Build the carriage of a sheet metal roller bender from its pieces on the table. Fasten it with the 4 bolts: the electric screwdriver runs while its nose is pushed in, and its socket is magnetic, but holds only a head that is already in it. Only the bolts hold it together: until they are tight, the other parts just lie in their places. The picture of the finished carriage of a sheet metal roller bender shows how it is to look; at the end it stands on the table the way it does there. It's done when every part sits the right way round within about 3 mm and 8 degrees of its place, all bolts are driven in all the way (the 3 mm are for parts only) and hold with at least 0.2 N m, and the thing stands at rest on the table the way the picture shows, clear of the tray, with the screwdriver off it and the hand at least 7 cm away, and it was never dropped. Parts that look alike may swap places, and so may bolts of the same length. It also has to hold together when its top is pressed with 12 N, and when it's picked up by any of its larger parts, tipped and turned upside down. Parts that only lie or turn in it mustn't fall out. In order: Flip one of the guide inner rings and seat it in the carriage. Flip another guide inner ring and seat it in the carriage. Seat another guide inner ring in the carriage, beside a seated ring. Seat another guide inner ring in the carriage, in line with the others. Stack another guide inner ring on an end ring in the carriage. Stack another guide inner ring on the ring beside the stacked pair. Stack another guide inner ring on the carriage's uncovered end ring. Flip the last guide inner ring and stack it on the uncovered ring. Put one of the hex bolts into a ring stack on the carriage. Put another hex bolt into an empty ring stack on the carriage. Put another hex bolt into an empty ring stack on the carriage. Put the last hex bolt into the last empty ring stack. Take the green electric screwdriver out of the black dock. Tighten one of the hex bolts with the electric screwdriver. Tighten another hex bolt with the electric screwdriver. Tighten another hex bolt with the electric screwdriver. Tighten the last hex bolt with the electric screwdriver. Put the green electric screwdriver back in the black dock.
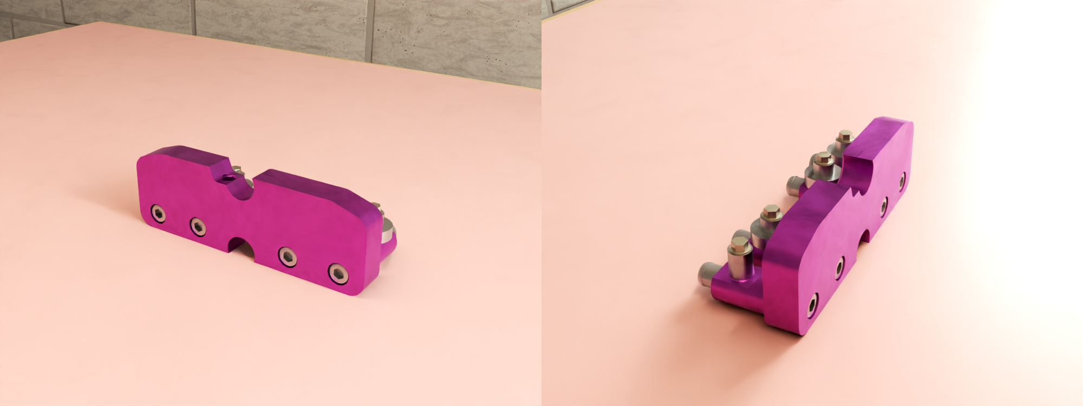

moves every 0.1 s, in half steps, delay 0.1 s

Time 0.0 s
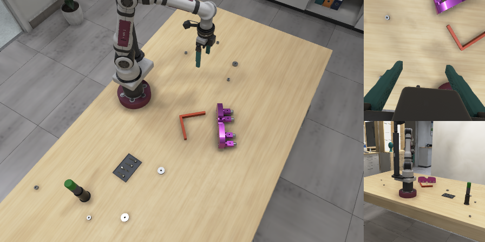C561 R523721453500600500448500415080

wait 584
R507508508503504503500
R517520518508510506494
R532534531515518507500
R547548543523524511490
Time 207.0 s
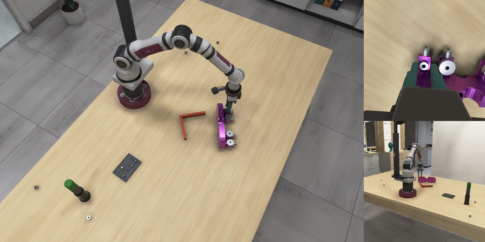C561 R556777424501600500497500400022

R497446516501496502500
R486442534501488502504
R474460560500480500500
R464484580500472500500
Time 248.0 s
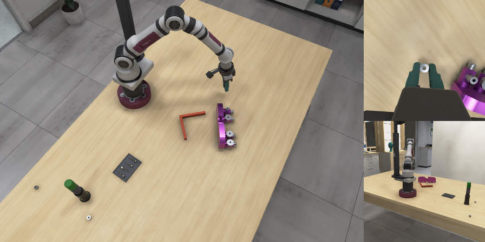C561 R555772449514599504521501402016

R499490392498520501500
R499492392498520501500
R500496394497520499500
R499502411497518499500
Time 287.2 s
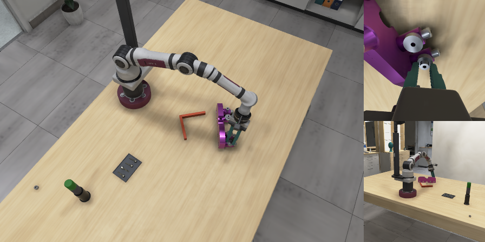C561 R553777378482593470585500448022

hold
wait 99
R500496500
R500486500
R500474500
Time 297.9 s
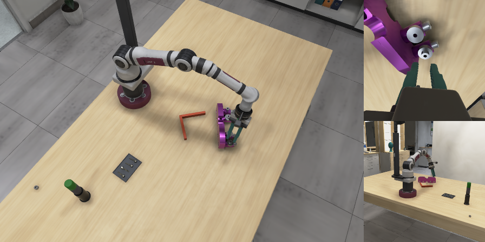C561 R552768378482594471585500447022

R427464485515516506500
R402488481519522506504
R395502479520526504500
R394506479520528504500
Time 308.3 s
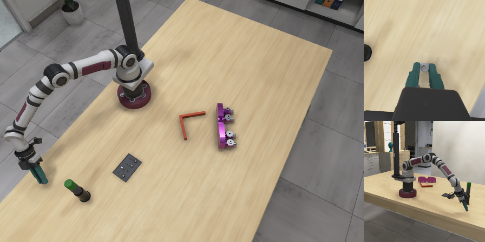C561 R352778334517588455406529521016

R565504518529544454500
R567504517529544454500
R568504519529544456500
R566502520527546457500
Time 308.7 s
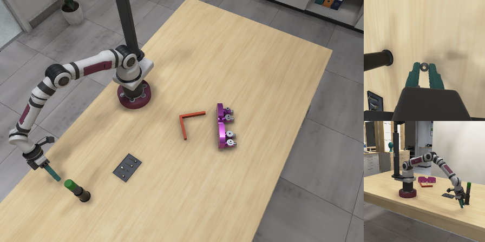C561 R366779338532588465433547557016

R567502522527546457500
R566500520527544455500
R565500518527544455500
R566502520529544456500
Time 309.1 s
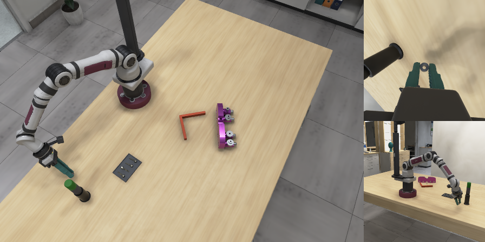C561 R380779342548582469473547584016

R568502521529546456500
R568502521527546457500
R566502520527546455500
R561502519527544457500
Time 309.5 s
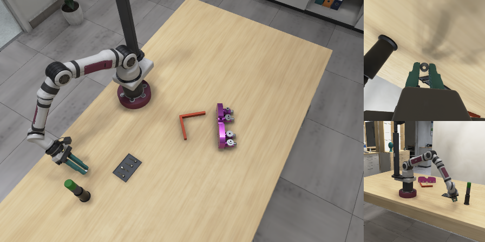C561 R394780347561571466517530594016

R555504519526542459500
R541512515519532468500
R526520508511518482500
R514514504506508492500
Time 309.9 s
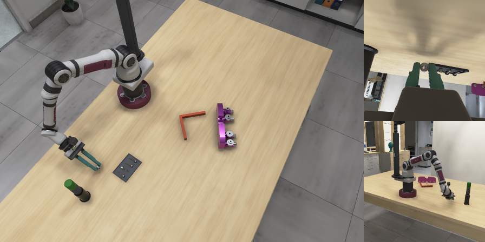C561 R405782351569559458550504587016

hold
hold
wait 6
R500502500
R499506498
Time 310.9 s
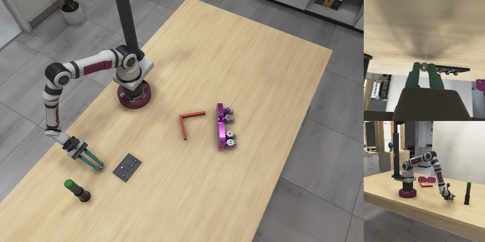C561 R407783351569558457553500585016

R497510499
R497512499
R497510499
R500506500
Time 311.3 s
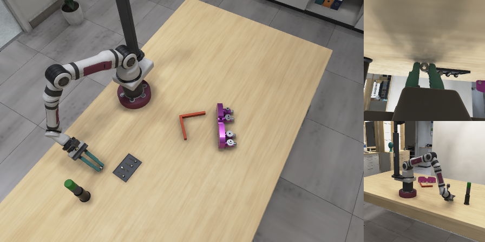C561 R407785351570558457553500585016

hold
hold
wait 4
R500504500501500502515
hold
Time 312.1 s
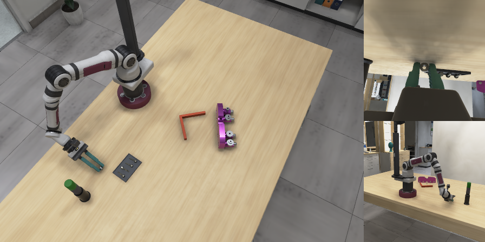C561 R407786351570557457553500585016

hold
hold
hold
hold
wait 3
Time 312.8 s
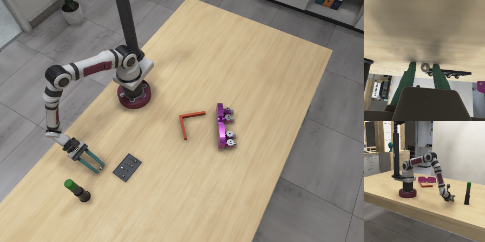C561 R406786351569558456553500585030

hold
R503500501
R503492501503498503500
R503482501504498507500
R500480500513500521500
R500488500522500535500
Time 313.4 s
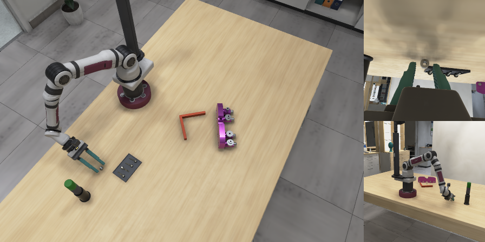C561 R407783351567562459553500585031

R502496499527500542500
R502498499528500545500
R503500501528500543500
R502500499527500542500
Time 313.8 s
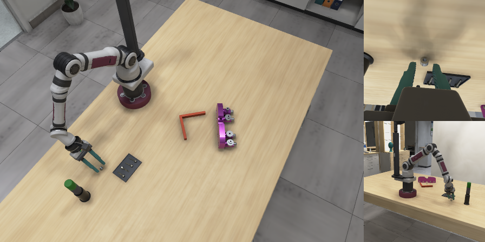C561 R407782351542587473553500585031

R502498499524500538500
R500498500522500535500
R500500500522500533500
R499500498520500533500
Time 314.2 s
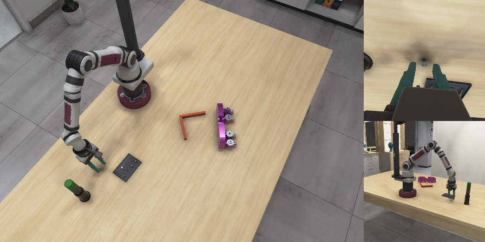C561 R407782351517598490553500585031

R499500498521500535500
R500500500523500537500
R500500500526500540500
R500500500528502543500
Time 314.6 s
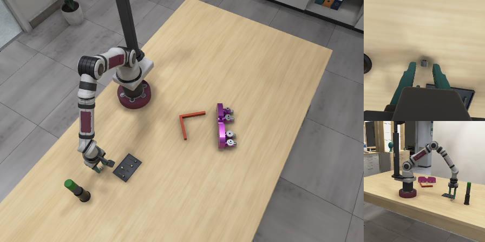C561 R408782351490599507552499585031

R497500499527500548500
R497500499527500548500
R500500500528500545500
R500500500528500543500
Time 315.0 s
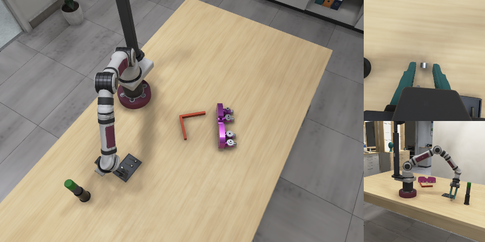C561 R408781351458587527553500585031

R500502500520500533500
R501502502512498521500
R501502502506498511500
hold
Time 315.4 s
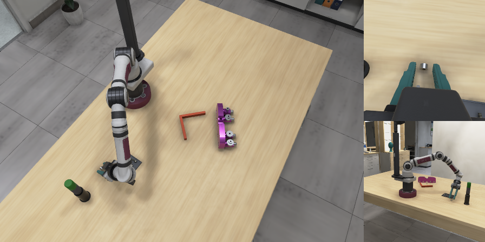C561 R408782351440571537553500585031

hold
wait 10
R498502501
R498510501
R498516501
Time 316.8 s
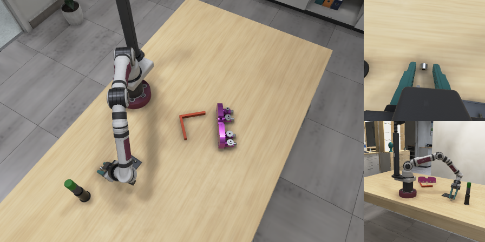C561 R408782351440571537553500585031

R497516499
R499510498
R500506500
hold
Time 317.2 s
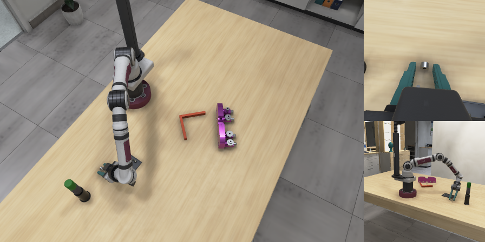C561 R408785351440571537553500585031

hold
R500498500500500500469
hold
R500500500
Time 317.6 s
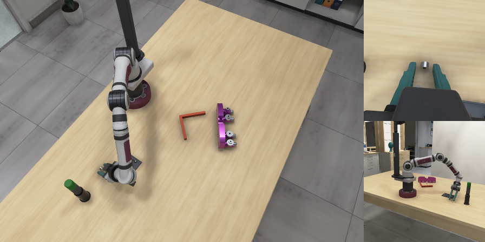C561 R408785351440571537553500585031

hold
hold
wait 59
R500494500
R500482500
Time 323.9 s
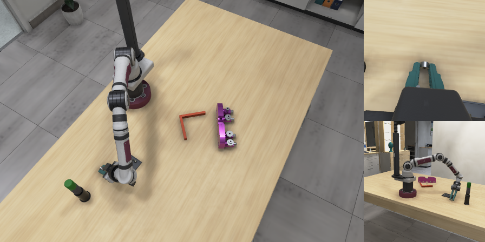C561 R408785351440571537553500585016

R501464502502498499500
R508442506508492497500
R523436511516482497500
R541446522528466495500
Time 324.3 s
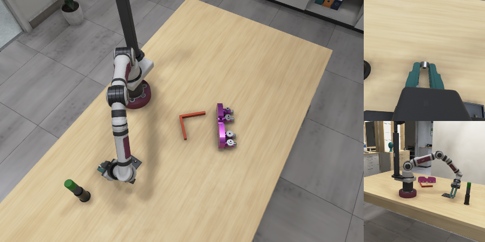C561 R408777351440571536550498587016

R553462531537454491500
R558478533541450490500
R562488532541448490500
R563492529541448490500
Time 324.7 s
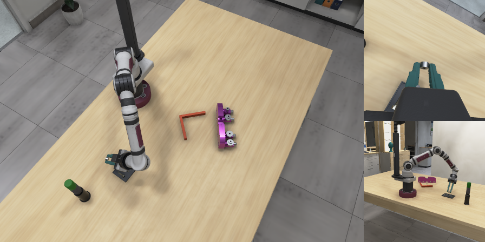C561 R419769357432566532519474595016

R560492528541448490500
R562494525539448491500
R561494524540448493500
R563494523540448495500
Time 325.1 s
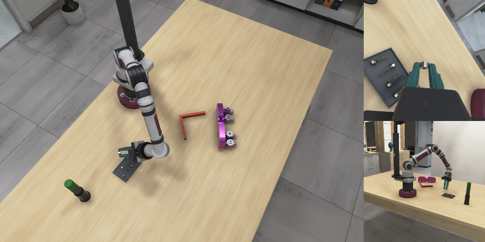C561 R433767363426563522480447583016

R563496523540448495500
R561496519539446497500
R561496517539446497500
R563496517540446499500
